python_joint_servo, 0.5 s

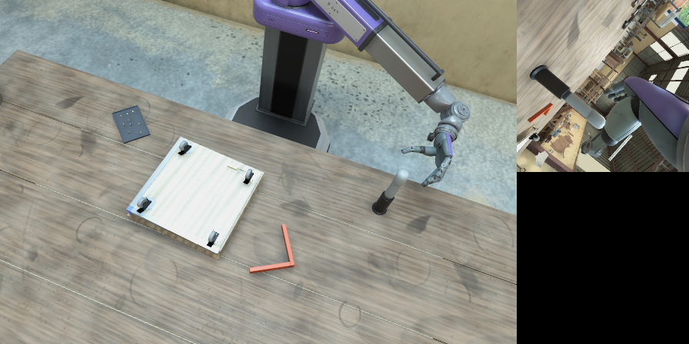R joints -68 73 227 -86 -78 13, 514 553 175, 66 -75 -7, 74 67 -13, 93, tips 15 -10 122, 21 103 119, 4 105 123, -13 105 119, -28 101 98. Torso joints 690. Base. Camera 1275 284 1107, -51 -14 -85, -35 94 5
arm.servo_j([-1.190, 1.267, 0.227, -1.501, -1.356, 0.224])
arm.gripper.move(0.093)
arm.move_thumb(0.015, -0.010, 0.122)
arm.move_index(0.021, 0.103, 0.119)
arm.move_middle(0.004, 0.105, 0.123)
arm.move_ring(-0.013, 0.105, 0.119)
arm.move_little(-0.028, 0.101, 0.098)
torso.move(0.690)
base.move(0.000, 0.000, 0.000)

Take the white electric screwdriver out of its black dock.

arm.servo_j([-1.145, 1.248, 0.253, -1.500, -1.346, 0.227])
arm.move_index(0.021, 0.104, 0.119)
arm.move_ring(-0.013, 0.105, 0.120)
arm.move_little(-0.029, 0.101, 0.098)
